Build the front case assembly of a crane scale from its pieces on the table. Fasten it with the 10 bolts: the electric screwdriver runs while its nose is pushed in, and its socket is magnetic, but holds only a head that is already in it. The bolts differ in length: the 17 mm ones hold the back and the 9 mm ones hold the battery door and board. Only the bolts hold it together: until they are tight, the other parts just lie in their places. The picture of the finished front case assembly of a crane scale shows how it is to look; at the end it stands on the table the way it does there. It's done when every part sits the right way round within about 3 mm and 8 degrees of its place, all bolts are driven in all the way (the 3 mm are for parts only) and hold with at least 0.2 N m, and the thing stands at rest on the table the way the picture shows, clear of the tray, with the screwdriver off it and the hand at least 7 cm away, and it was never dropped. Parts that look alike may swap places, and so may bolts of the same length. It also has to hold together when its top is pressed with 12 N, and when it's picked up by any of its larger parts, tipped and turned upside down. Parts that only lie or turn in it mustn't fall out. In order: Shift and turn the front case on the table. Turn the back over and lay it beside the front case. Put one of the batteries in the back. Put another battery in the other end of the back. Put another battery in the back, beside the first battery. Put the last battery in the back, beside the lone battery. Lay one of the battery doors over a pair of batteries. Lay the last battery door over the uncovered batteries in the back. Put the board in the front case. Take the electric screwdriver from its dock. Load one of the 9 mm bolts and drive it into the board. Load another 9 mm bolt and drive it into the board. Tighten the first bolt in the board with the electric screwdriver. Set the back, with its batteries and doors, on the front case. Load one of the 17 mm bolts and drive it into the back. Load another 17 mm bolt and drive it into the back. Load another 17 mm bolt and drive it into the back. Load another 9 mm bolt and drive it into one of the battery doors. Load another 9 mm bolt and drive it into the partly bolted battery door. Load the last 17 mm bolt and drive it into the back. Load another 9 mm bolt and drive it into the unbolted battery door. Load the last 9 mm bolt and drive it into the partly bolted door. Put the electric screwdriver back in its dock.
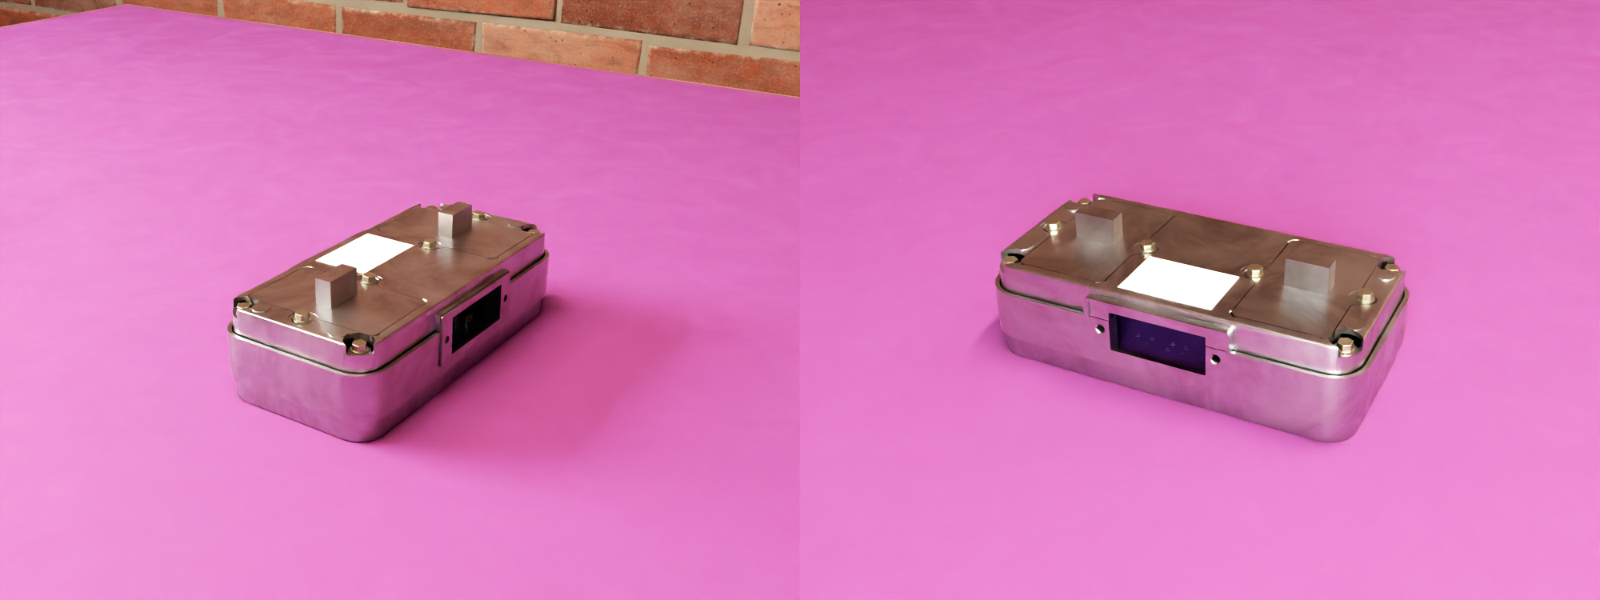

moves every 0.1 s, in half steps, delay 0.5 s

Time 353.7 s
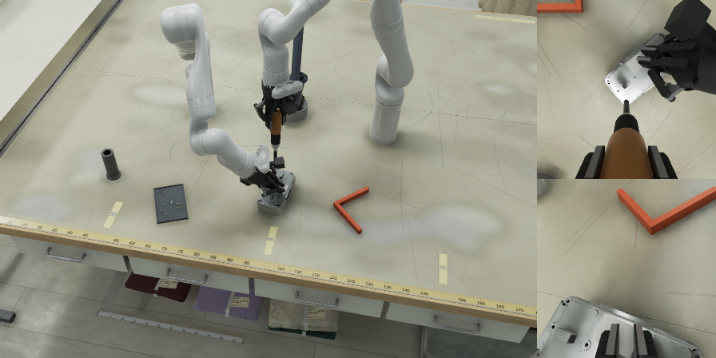C546 R504814541560577520505521402012e440691572 L501771566500600499413499451036e564660602

hold
hold
L500502500500500500500
hold
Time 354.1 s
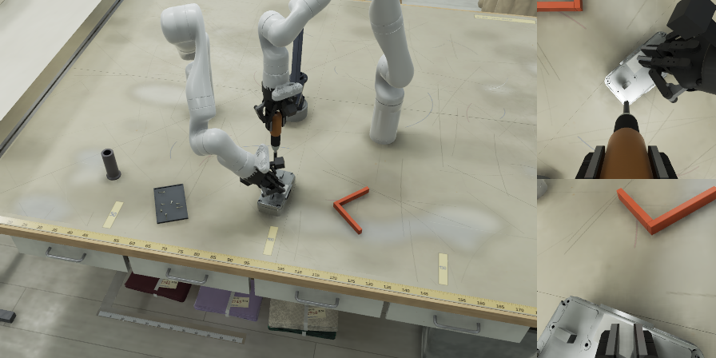C546 R504814541560577520505521402012e440691572 L501772566500600499413499451036e564660602

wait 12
R500504500
R498508502
R498510502
R497510503
R497512505
R496518509
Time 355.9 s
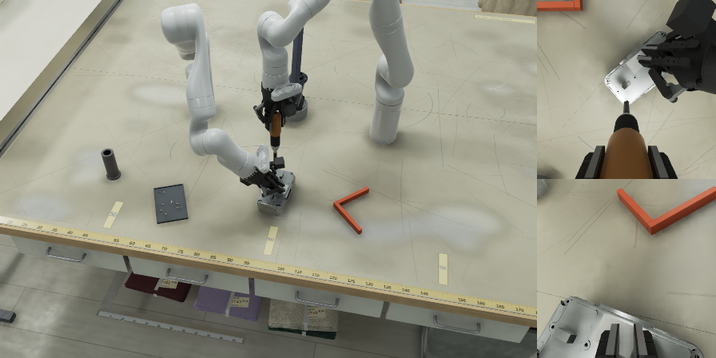C546 R504814541560577520505521402012e440691572 L501772566500600500413500451036e563660602

R496520509
R494524511
hold
hold
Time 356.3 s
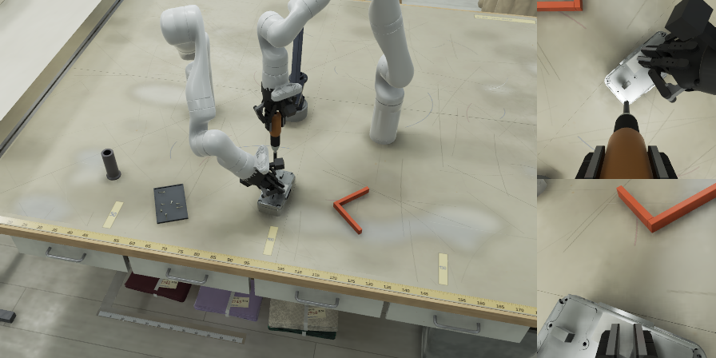C546 R504815541561577520505521402012e440692572 L501772566500600500413500451036e563660602

hold
hold
hold
R494526511
